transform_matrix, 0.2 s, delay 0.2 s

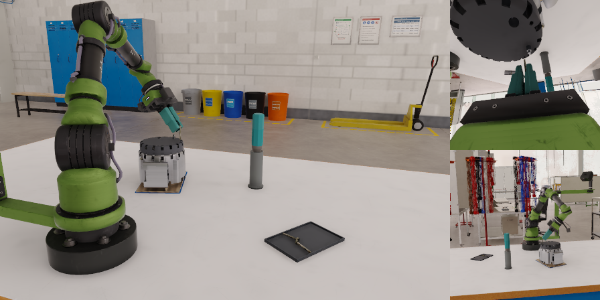R 422 25 176, -14 -61 -78, 98 -19 -3, 8. Camera -504 -452 383, 91 31 -26, 33 -94 1
matrix: 0.125 0.982 -0.143 0.422 0.766 -0.187 -0.615 0.025 -0.630 -0.032 -0.776 0.176; gripper: 0.008

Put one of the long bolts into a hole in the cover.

matrix: 0.125 0.982 -0.142 0.422 0.766 -0.187 -0.615 0.025 -0.630 -0.032 -0.776 0.169; gripper: 0.000
